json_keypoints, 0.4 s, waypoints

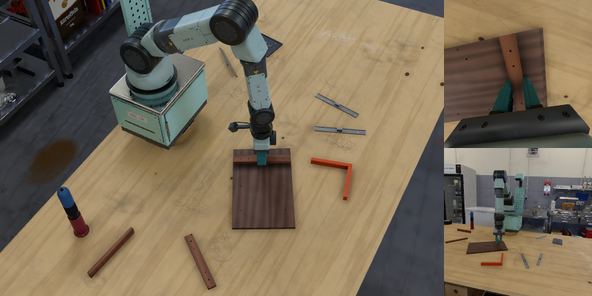R 370 4 38, 0 0 -100, -48 88 0, 25. Camera 917 -1001 1465, -37 53 -77, 86 51 -6
{"arm": {"points": [369.7, 4.0, 157.6, 380.5, -15.9, 37.7, 359.1, 23.3, 37.6]}}

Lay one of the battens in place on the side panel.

{"arm": {"points": [369.8, 3.7, 153.5, 379.2, -13.5, 33.6, 360.4, 20.4, 33.5]}}
